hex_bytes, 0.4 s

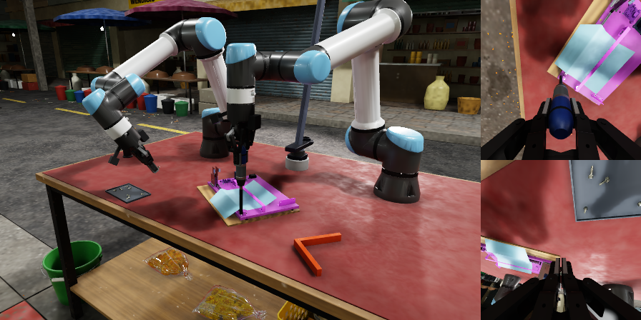R -303 371 1068, 52 84 18, -56 17 81, 2. L 2 275 885, 0 100 0, 52 0 85, 29. Camera 482, 0 31 95, 100 0 0

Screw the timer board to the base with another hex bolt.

60F5DAA1282E311AB7FD87FD80180E8008007FFFFF
